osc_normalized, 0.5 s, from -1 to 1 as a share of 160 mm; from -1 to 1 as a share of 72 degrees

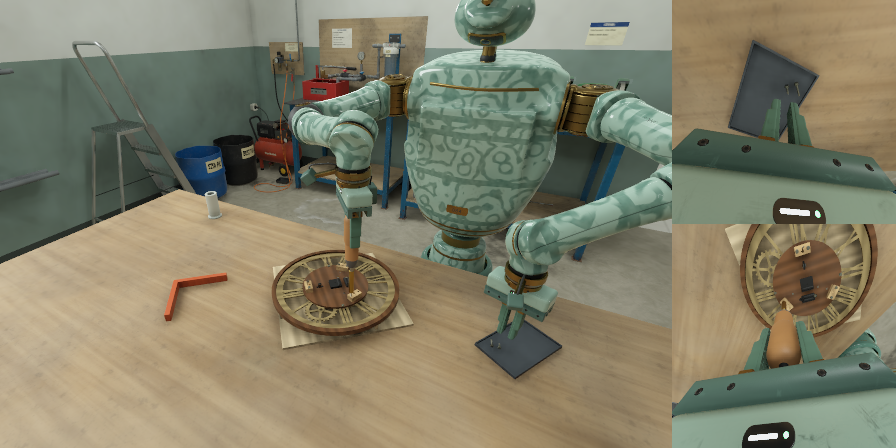R 546 -131 201, 0 0 -100, -75 -66 0, 34. L 480 192 42, 1 0 -100, -30 -95 0, 12. Base. Camera 1099 160 578, -75 -45 -49, -51 86 -1

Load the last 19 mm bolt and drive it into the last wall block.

[-0.002, -0.001, -0.050, 0.000, 0.000, 0.000, 0.56, 0.000, 0.000, 0.000, 0.000, 0.000, 0.000, 0.79, 0.000, 0.000, 0.000]
